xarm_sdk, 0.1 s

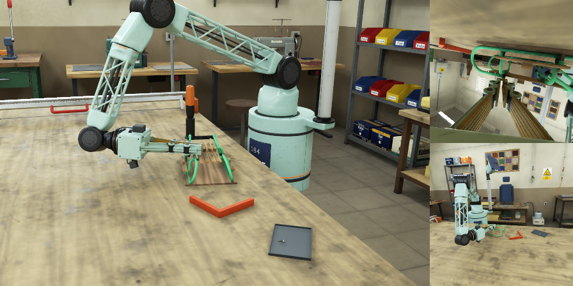R 638 178 100, -65 76 -4, -75 -66 -4, 6. Base. Camera 1497 1235 547, -64 -71 -30, -75 66 1
arm.set_servo_cartesian([638.2, 178.2, 100.4, -141.7, 86.7, -10.8])
arm.set_gripper_position(28)
base.move(0.0, 0.0, 0.0)

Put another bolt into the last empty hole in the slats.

arm.set_servo_cartesian([638.2, 178.2, 98.4, -142.1, 86.7, -11.1])
arm.set_gripper_position(0)
